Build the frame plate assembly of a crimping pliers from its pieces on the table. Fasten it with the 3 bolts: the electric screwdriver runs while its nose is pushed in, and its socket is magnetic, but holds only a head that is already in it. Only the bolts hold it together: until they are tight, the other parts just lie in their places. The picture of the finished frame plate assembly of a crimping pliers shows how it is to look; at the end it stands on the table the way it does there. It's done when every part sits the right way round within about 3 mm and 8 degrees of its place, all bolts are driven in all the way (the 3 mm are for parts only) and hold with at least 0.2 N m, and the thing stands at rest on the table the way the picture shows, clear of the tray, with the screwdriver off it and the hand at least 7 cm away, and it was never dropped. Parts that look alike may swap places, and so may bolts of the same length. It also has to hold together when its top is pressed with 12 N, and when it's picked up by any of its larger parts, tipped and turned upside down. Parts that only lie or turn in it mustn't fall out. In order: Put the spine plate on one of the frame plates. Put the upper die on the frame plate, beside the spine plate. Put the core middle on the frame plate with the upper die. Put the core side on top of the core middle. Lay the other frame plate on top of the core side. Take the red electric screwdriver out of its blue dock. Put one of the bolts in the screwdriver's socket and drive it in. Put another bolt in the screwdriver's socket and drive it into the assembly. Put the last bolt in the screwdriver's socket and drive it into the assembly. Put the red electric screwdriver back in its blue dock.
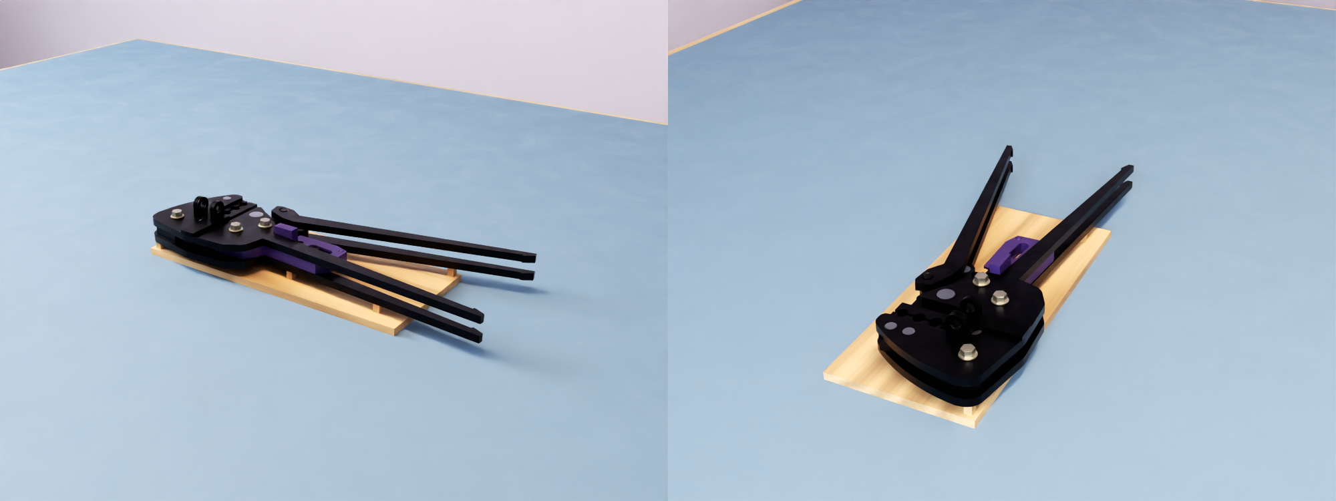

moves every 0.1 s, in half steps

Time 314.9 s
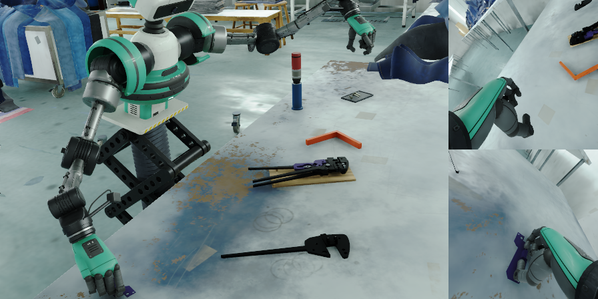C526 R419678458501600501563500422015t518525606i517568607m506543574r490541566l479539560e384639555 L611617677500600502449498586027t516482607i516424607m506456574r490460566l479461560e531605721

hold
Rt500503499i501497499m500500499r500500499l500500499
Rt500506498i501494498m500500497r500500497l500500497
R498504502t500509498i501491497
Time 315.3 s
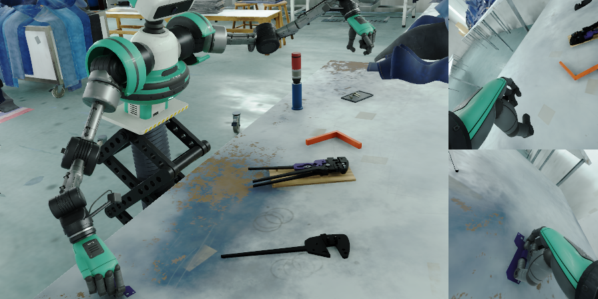C526 R419678457500600500563500422011t518528605i518565606m506543573r490541565l479539559e384639555 L611617677500600502449498586027t516482607i516424607m506456574r490460566l479461560e531605721

Rt500508498m500500497r500500497l501500497
Rt501506499i501494499m500500497r500500497l501501498
R500502500t501506498m500500497l501500498
R500504500t501506498i501493498m500500497r500500497l500500498
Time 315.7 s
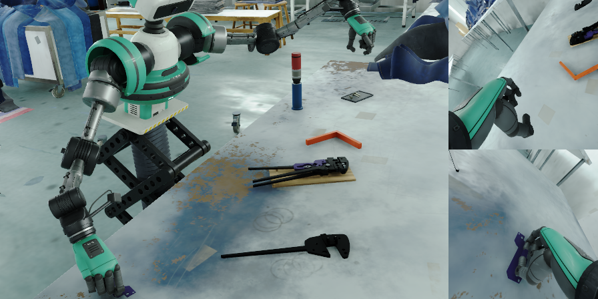C526 R419678458500600500563500422005t518532605i518562606m506543569r490541561l480540555e384639555 L611617677500600502449498586027t516482607i516424607m506456574r490460566l479461560e531605721

Rt500507497i501492497m500500497l500500498
Rt500508497m500500497r500501497l500500498
Rm500500497r500501497l500500498
Rl500501498
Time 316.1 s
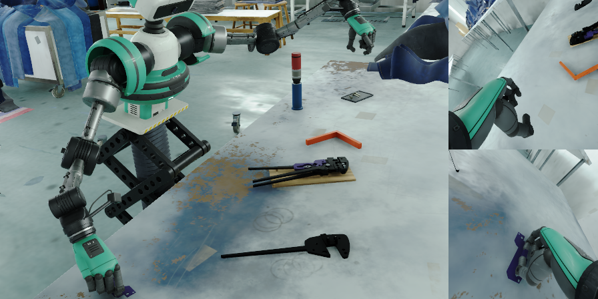C526 R419678458500600500563500422005t518533605i518562606m506543565r490541558l479540553e384639555 L611617677500600502449498586027t516482607i516424607m506456574r490460566l479461560e531605721

Rm500501498r500501498
Rl500501499
Rm500501499r500501499l500501499
Rm500501499r499501499
Re492496499
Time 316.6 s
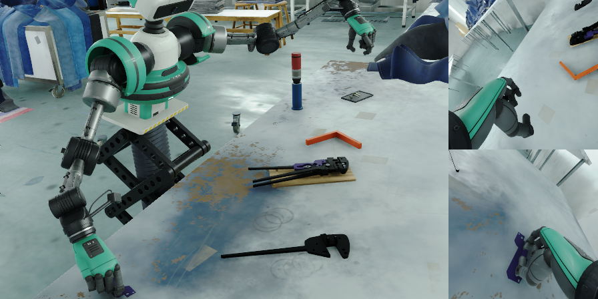C526 R419678458500600500563500422006t518533605i518562606m506545563r490542556l479542551e384639555 L611617677500600502449498586027t516482607i516424607m506456574r490460566l479461560e531605721

hold
hold
hold
hold
hold
hold
hold
hold
hold
hold
Ri502491497
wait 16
Rt501507497
hold
hold
hold
hold
hold
hold
hold
hold
R500494500i501491496
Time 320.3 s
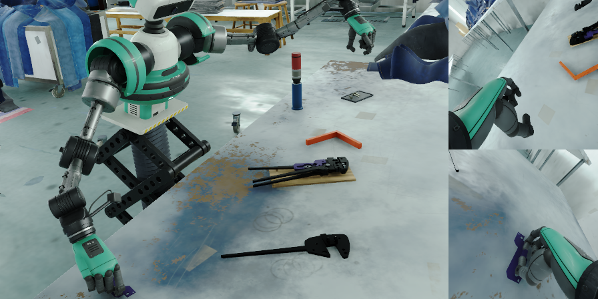C526 R419678458500600500563500422006t518533606i519561607m506545563r490543556l478542551e383639555 L611617677500600502449498586027t516482607i516424607m506456574r490460566l479461560e531605721

R502478500
R511454507500498500500
R524436521500496500500
R542438537500492500500
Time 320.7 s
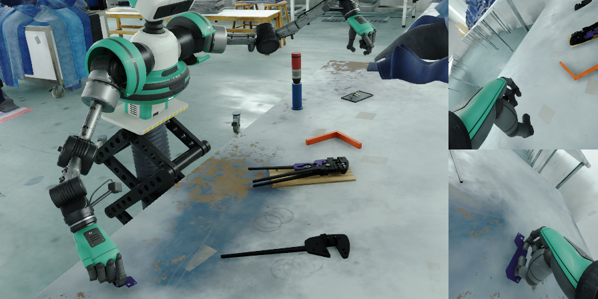C526 R422670460500600500564501423006t518532606i519561607m506545563r490543556l478542551e382638555 L611617677500600503449498586027t516482607i516424607m506456574r490460566l479461560e531605721

R561454551500488500500
R571470563500486500500
R577476567502484498500
R579480567502484498500
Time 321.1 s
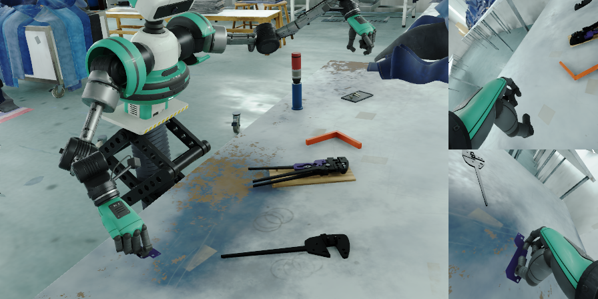C526 R434663470499600500570500429006t518532606i519561607m506545563r490543556l478542551e382641558 L611617677500600503449498586027t516482607i516424607m506456574r490460566l479461560e531605721

R581484568502484500500
R581486570500484500500
R579486569500484498500
R577486569502484498500
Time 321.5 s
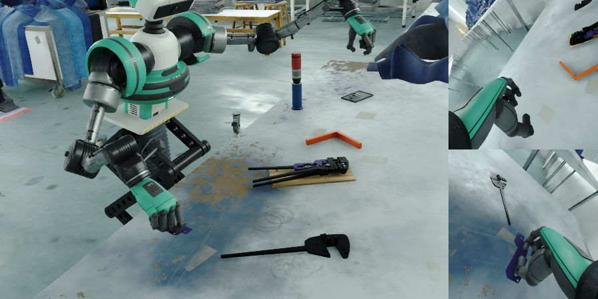C526 R453659486499600500579500438006t518532606i519561607m506545563r490543556l478542551e384644559 L611617677500600503449498586027t516482607i516424607m506456574r490460566l479461560e531605721

R575484567502484500500
R577486569500484500500
R581488570500484498500
R581492570502486498500
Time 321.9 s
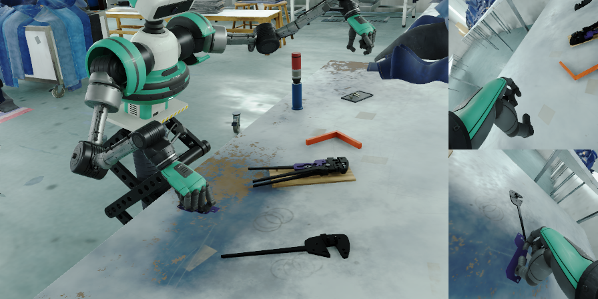C526 R469656501499600500585501448006t518532606i519561607m506545563r490543556l478542551e389645559 L611617677500600503449498586027t516482607i516424607m506456574r490460566l479461560e531605721

R581494570502486500500
R579494569500484500500
R577494569500484498500e548508503
R577496567500484498500
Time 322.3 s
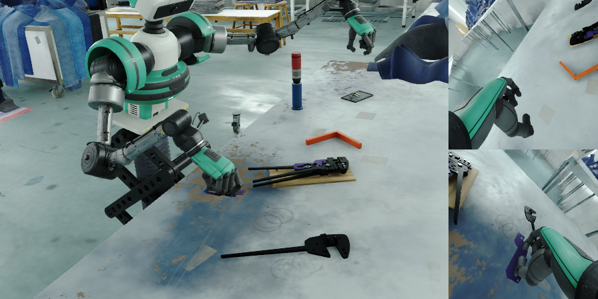C526 R486655516499600500591501458006t518532606i519561607m506545563r490543556l478542551e398646559 L611617677500600503449498586027t516482607i516424607m506456574r490460566l479461560e531605721

R577496567500484500500
R579498567500484500500
R581500566500484498500
R581500566500486498500
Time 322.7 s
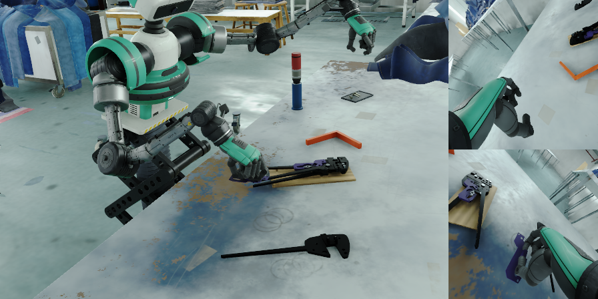C526 R503655530499600500595501469006t518532606i519561607m506545563r490543556l478542551e410647560 L611617677500600503449498586027t516482607i516424607m506456574r490460566l479461560e531605721

R581500568500486500500
R579502569500484500500
R577504569500484498500
R577504567500484498500i501492495
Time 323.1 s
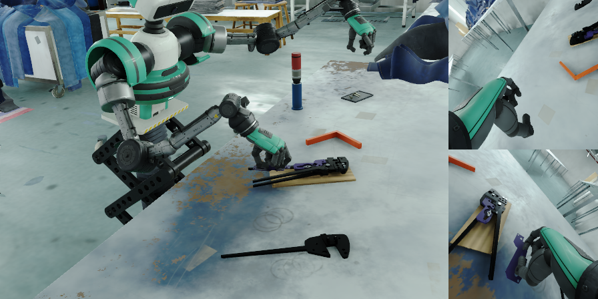C526 R520656545498600500598502479006t519532606i519561607m506545563r490543556l478542551e424646563 L611617677500600503449498586027t516482607i516424607m506456574r490460566l479461560e531605721

R579502567500484498500
R579502567500486500500
R577504567500486500500
R573508565500486498500t500507497
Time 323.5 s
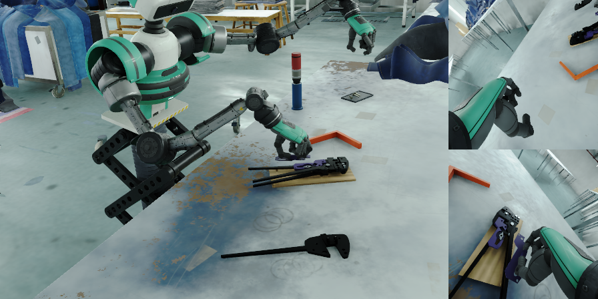C526 R537657559498600500600502491006t519532606i518561607m506545563r490543556l478542551e438643568 L611617677500600503449498586027t516482607i516424607m506456574r490460566l479461560e531605721

R569514562500486498500e548480520
R558524553500488498500e534474504
R544534539500492498500e519474492
R524538521500496498500
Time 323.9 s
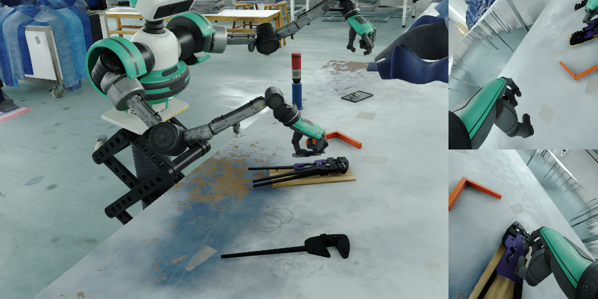C526 R550662571498600499600502499006t519532606i518561607m506545563r490543556l478542551e446637570 L612617677500600503449498586027t516482607i516424607m506456574r490460566l479461560e531605721

R505540509
R498528502
hold
Rt499508497
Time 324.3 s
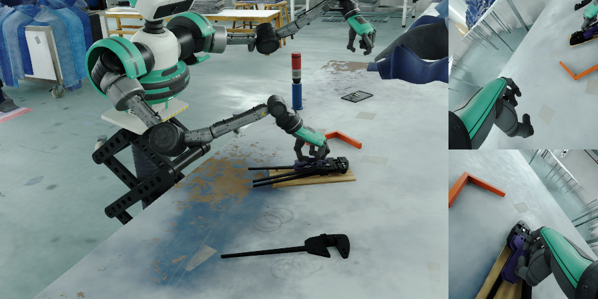C526 R551668572499600499600501500006t519532606i518561607m506545563r490543556l478542551e445639571 L611617677500600503449498586027t516482607i516424607m506456574r490460566l479461560e531605721

hold
hold
hold
hold
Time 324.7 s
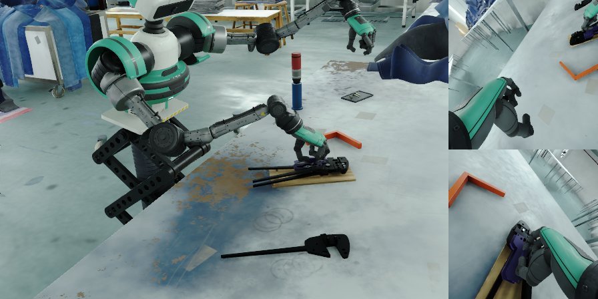C526 R550668572499600499600501500006t517532606i518561607m506545563r490543556l478542551e445639571 L611617677500600502449498586027t516482607i516424607m506456574r490460566l479461560e531605721

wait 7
Rt501508496
hold
hold
hold
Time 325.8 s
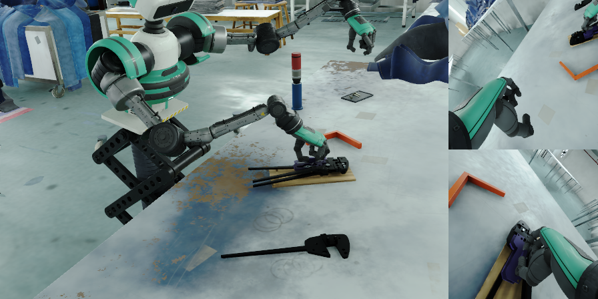C526 R550668572499600499600501500006t518532606i518561607m506545563r490543556l478542551e445639571 L611617677500600502449498586027t516482607i516424607m506456574r490460566l479461560e531605721

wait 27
Rt500508496
hold
hold
hold
hold
hold
hold
hold
hold
R498500500508498499500
R496500502516496498500
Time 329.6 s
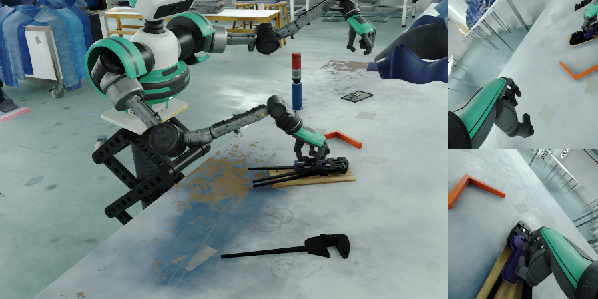C526 R550668572499600503600501501006t518532606i518561607m506545563r490543556l478542551e445639571 L611617677500600502449498586027t516482607i516424607m506456574r490460566l479461560e531605721

R496508500516496498500
R498516500512498499500
R498512502
R500504502
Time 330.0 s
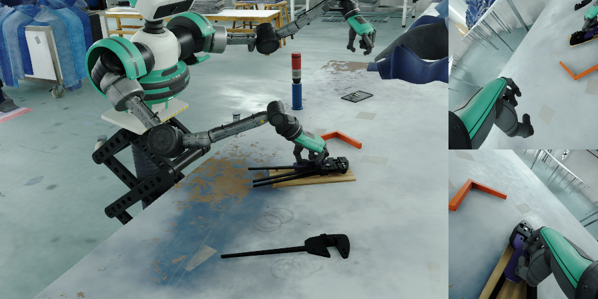C526 R550670572500599510600500502006t518532606i518561607m506545563r490543556l478542551e444640571 L612617677500600502449498586027t516482607i516424607m506456574r490460566l479461560e531605721

hold
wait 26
R498500500500498500500
R498504500502498500500
R500504500502498500500
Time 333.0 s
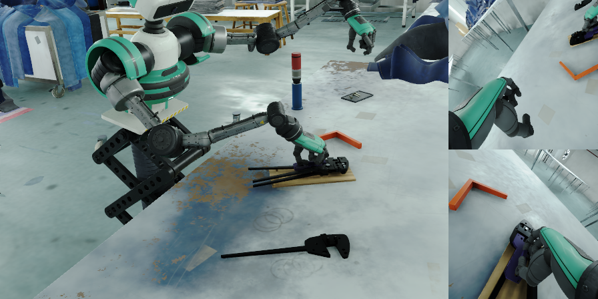C526 R550671572499599511600500503006t518532606i518561607m506545563r490543556l478542551e444640571 L611617677500600502449498586027t516482607i516424607m506456574r490460566l479461560e531605721

R500502502502498500500
hold
hold
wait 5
R500502500
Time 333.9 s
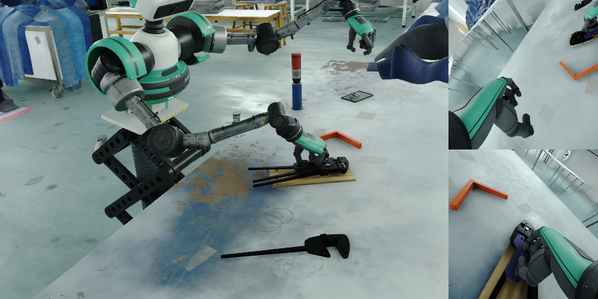C526 R550671572499599512600500504006t518532606i518561607m506545563r490543556l478542551e444640571 L612617677500600502449498586027t516482607i516424607m506456574r490460566l479461560e531605721

hold
Rt500509496i501492497
R498500500
hold
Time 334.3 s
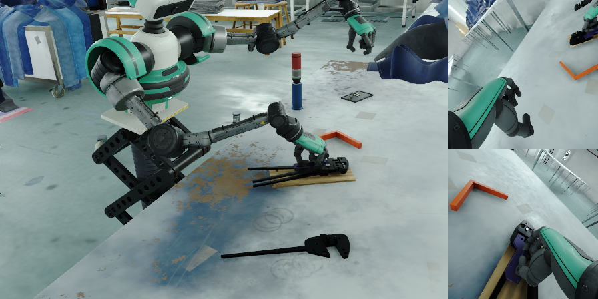C526 R550671572499599512600500504004t518534605i518560606m506545563r490543556l478542551e444640571 L611617677500600502449498586027t516482607i516424607m506456574r490460566l478461560e531605721

Ri501492497
Rt501508497
hold
Rl500500501
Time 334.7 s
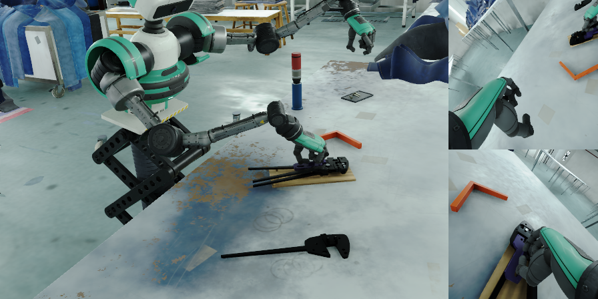C526 R550670573500599512600500504003t518534605i518560607m506545563r489543556l478542551e444640571 L611617677500600502449498586027t516482607i516424607m506456574r490460566l479461560e531605721

hold
hold
Rt501509496
Rl501500499
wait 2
Rt500508497
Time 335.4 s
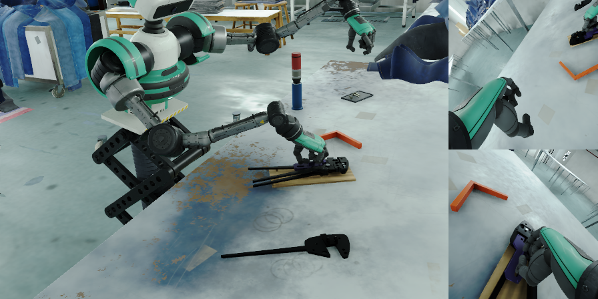C526 R550670573500599512600500504003t518535605i518560607m506545563r489543556l478542550e444640571 L611617677500600502449498586027t516482607i516424607m506456574r490460566l479461560e531605721

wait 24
Rt500506498i501494498
Rt500502499i500498499
Rt500499500i500501500
Rt500498500
Rt500497500i500502500
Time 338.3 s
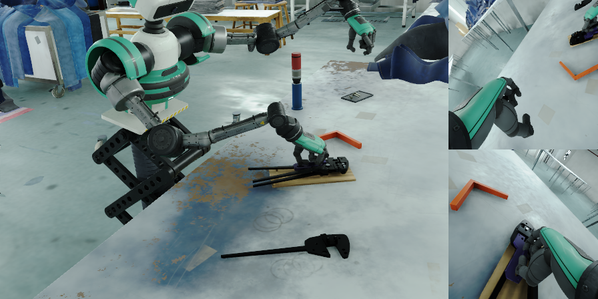C526 R550671572499599512600500504005t518534605i518561607m506545563r489543556l479542550e444640571 L611617677500600502449498586027t516482607i516424607m506456574r490460566l479461560e531605721

Rt500497500i500502500
Rt499496501i499505500m500499502r500499502l500499501
Rt499496501m500499505l500499503
Rm500500506r501498506l500498506
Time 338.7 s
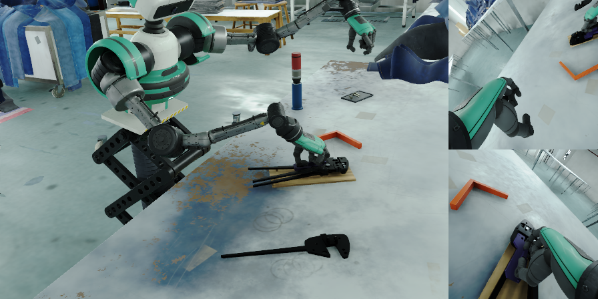C526 R550671572499599512600500504011t518529606i518565607m506544565r489542557l478541552e444640571 L611617677500600502449498586027t516482607i516424607m506456574r490460566l479461560e531605721

Ri500501501m500500506l500498507
R500496500m500500506r500499506l500499505
R500484500m500499505r500500505l500500503
R500468500
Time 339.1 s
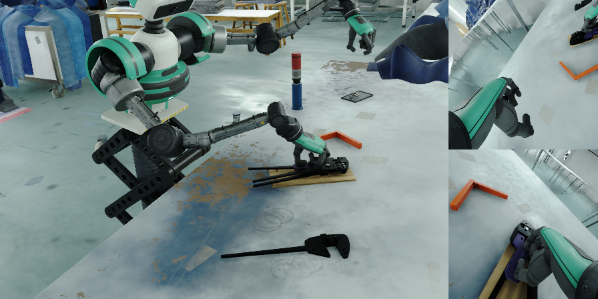C526 R550670572499599512600500504013t517528606i517566608m506544572r490540564l478539558e444640571 L611617677500600502449498586027t516482607i516424607m506456574r490460566l479461560e531605721

R500460500r500500502
R498460500m500500501
R498476500
hold
